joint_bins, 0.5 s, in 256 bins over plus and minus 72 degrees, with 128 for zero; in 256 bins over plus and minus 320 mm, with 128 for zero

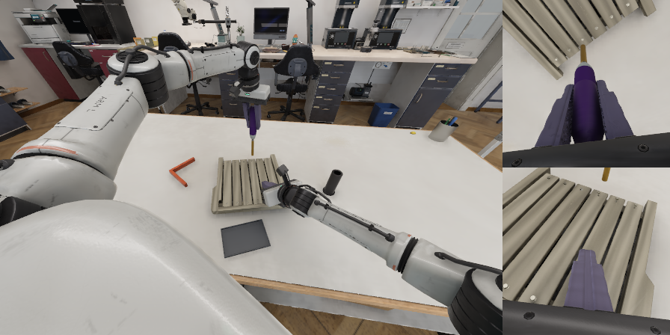R joints 72 -11 -106 61 43 -21 -137, 525 289 804, 40 71 -58, 87 -49 0, 0. L joints 105 44 -108 53 98 -78 23, 639 437 970, 23 6 -97, -27 96 0, 30. Torso joints 330. Base. Head 38 42. Camera 135 51 1306, 58 46 -67, 62 -78 0

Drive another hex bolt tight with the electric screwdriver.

128 128 128 128 128 128 128 2 128 128 128 128 128 128 128 40 128 128 128 128 128 128
